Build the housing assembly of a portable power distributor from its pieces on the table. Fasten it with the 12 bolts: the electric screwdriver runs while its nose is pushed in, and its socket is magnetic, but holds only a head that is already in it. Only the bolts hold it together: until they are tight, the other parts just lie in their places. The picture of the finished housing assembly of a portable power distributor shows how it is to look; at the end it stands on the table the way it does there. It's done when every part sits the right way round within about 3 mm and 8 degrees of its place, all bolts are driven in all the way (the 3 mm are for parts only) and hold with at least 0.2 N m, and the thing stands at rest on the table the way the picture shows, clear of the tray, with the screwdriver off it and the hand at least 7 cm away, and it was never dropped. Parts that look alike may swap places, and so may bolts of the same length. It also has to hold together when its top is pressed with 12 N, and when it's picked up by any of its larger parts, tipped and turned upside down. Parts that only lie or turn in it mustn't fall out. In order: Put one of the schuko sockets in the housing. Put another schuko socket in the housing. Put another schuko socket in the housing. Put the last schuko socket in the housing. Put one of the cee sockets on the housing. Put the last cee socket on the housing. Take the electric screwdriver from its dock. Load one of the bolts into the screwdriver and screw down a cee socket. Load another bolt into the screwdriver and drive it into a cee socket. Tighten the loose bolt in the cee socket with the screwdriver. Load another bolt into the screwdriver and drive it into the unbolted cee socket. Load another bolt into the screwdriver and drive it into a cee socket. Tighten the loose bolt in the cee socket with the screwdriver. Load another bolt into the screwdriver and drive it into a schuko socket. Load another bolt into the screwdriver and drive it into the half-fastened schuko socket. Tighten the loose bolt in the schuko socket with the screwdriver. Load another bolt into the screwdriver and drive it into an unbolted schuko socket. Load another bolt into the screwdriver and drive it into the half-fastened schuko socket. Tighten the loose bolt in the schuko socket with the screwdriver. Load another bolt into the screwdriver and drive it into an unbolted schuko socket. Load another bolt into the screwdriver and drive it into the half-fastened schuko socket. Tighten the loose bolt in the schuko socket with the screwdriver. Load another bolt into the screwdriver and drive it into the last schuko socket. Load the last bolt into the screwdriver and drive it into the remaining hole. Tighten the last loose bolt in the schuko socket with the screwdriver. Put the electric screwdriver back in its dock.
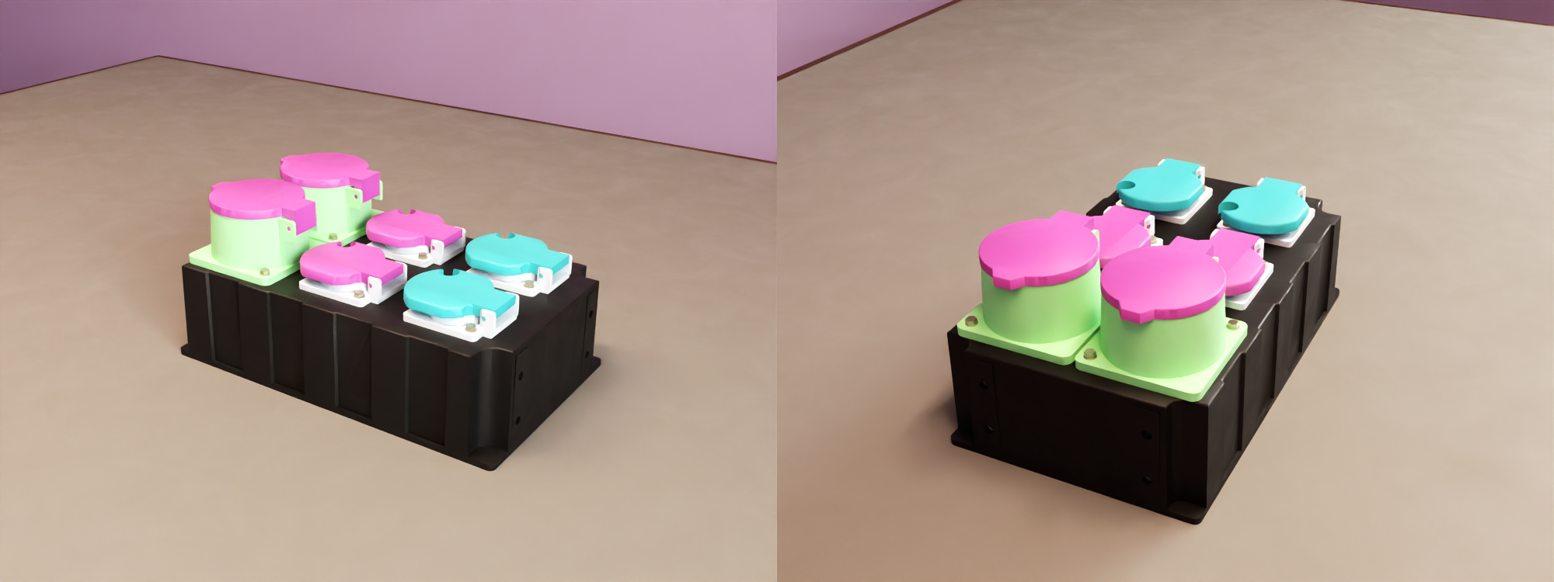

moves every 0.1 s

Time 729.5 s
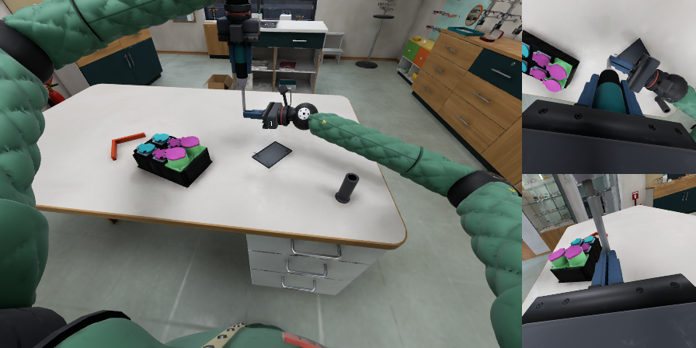C546 R480589411405511529529500596003e635597323 L480554411499600501599501488036e371527353

hold
hold
R502498498 L498497498
R508499495496500500500 L488495497
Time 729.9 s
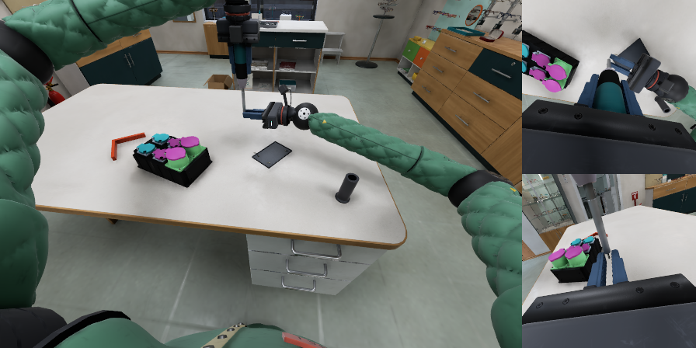C546 R480589410405511529529501596011e636597323 L480554410500600501599500488036e371527353

R514500493491500499500 L476495495
R515502492484502498500 L465498491e477505487
R513504492478504497500 L458502487
R509507492473506495500 L453505484
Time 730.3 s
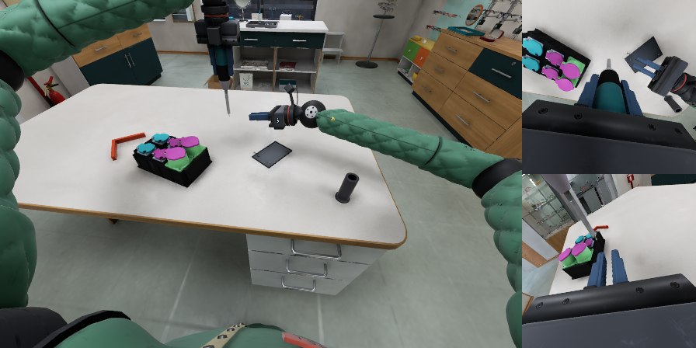C546 R486591408407521529533525591011e642586322 L464555406500600501599500488036e360528346

R506510493470507494500 L452506483e465512476
R505511493470508494500 L452507483
R506513492470510495500e496447509 L452507483
R506511492471511494500 L453506482
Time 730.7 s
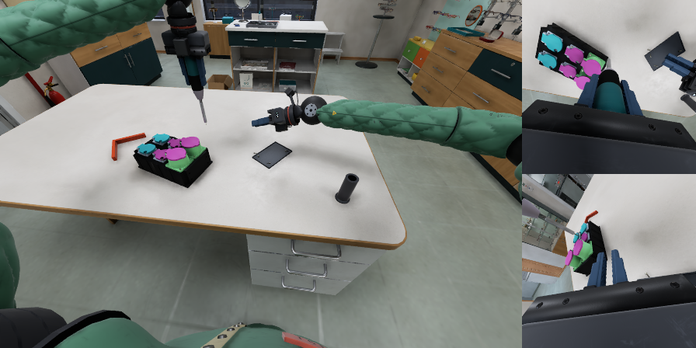C546 R489598405413540527547558567011e645562325 L444561400500600501599500488036e343534333

R506511491472512494500 L454506481
R506513491472514494500 L454509482
R506510493473515493500 L455507484
R507510493474516493500 L454507484
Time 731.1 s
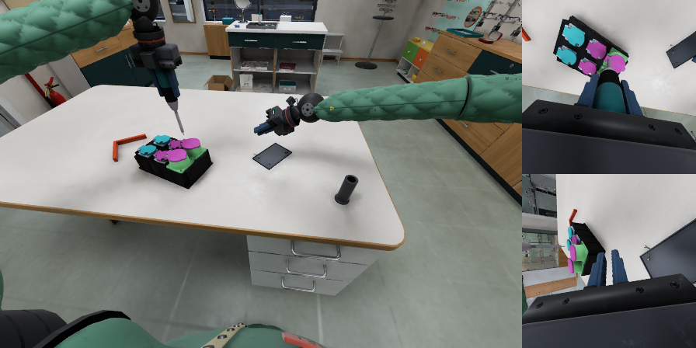C546 R491604402422558524563572529011e641538328 L424566393500600501599500488036e329539319

R507511492475517493500 L455507484
R507511492475518493500e473457507 L459507485
R506511492477519493500 L468509487e485510476
R507511492477521492500e467461507 L478512492
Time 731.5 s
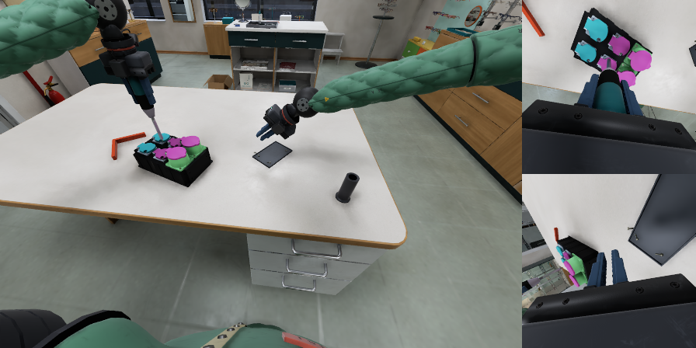C546 R494608400435573520571568484011e631515330 L407568388500600501599500488036e319543304

R507509492479521492500 L489510496
R508512492479522491500 L497511497
R507510492481523491500 L500505498
R507510491482524491500 L501501498
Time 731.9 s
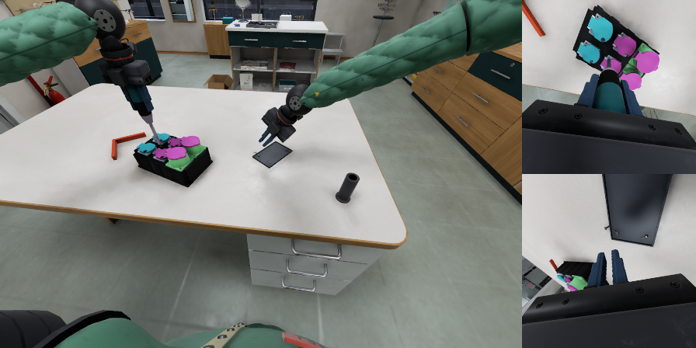C546 R497613396451586516565548442011e616497331 L405573387500600500599501488036e317544301

R507509491483524491500e460476507
R507509492484525491500e471490509
R508509492485526490500e481503511
R509511492487526490500e487512512
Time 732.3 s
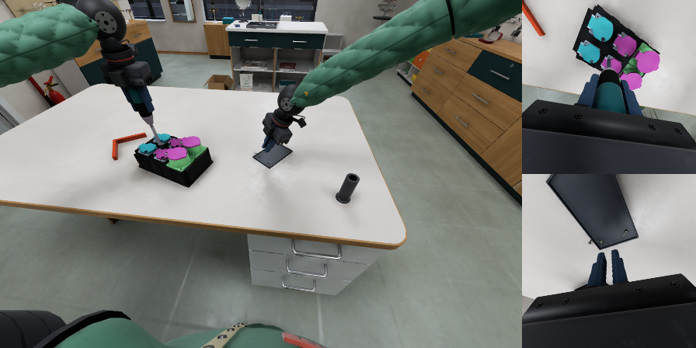C545 R500617393468594510543524413011e605489332 L406574387500600500599500488036e317544301

R508511492488526489500e490517513
R507510492489528489500e489517514
R506509493491528489500
R505510495492527489500
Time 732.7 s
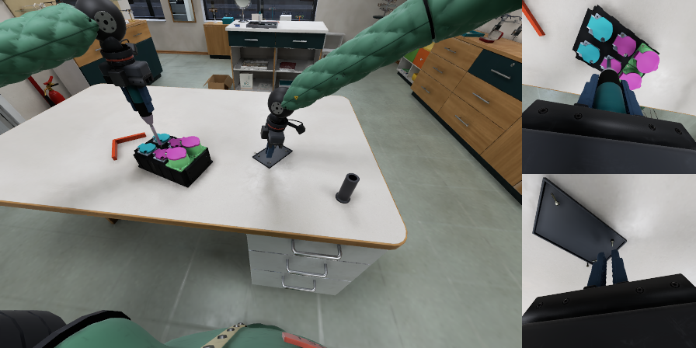C546 R503623391486599505506506400011e599490335 L406573387499600500599501488036e317544301

R504510496493526489500
R503511498495521491500
R503511498497516492500e472506511
R503509499499509495500
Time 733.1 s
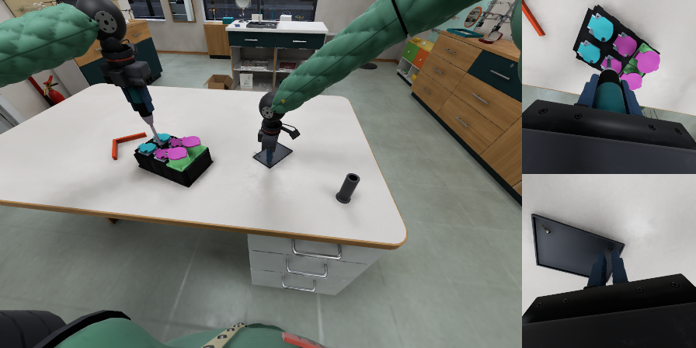C546 R504628390500600500478500402011e585487338 L406574387500600500599500488036e318544301

R502506498499504498500
hold
R500500499
R500499499501500500500
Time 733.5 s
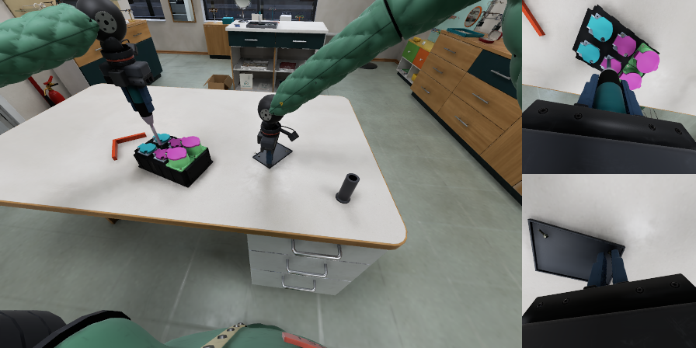C546 R504629390501600499476500403011e583488339 L406573387500600500599501488036e317544301

hold
R501498499
hold
hold
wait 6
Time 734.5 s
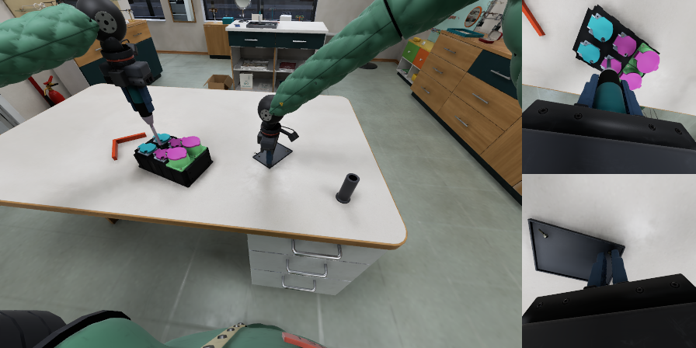C546 R504629390501600500476500403011e583488339 L406574387500600500599500488036e317544301

hold
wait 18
L501497499
hold
hold
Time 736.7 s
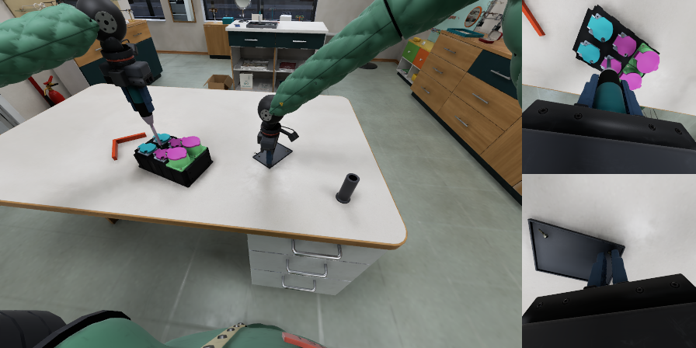C546 R504629390501600500476500403011e583488339 L406574387500600500599500488036e317544301

hold
hold
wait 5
L501500499
L501504499
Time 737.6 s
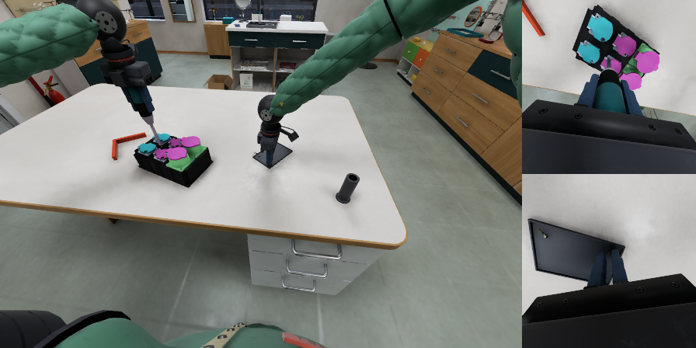C545 R504629390501600500476500403011e583488339 L406574387500600500599500488036e317544301

L501507498
L501507498
L501505499
L501502499
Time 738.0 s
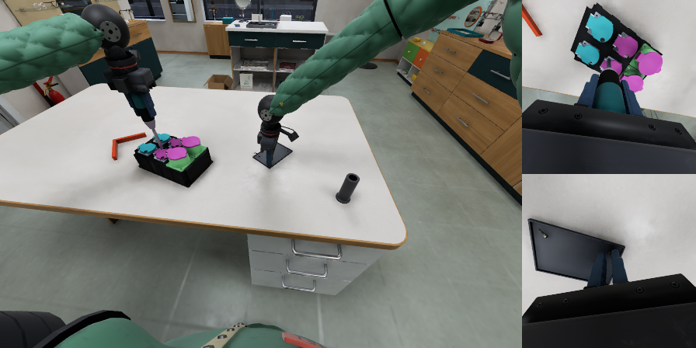C546 R504629390501600500476500403011e583488339 L406578387499600500599501488036e317546300

L501500499
L501499499
hold
hold
